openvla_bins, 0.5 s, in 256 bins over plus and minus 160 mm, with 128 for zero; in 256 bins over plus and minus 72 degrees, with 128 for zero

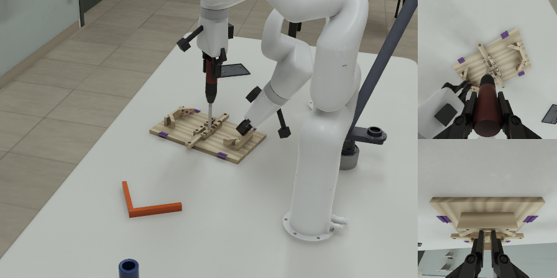R 108 -38 1679, -50 56 66, -52 42 -75, 11. L 9 -205 1628, -3 86 51, -50 -46 74, 34. Camera 896, 4 -86 -51

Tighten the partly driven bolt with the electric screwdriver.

128 128 128 128 128 128 32 129 132 130 128 128 128 0
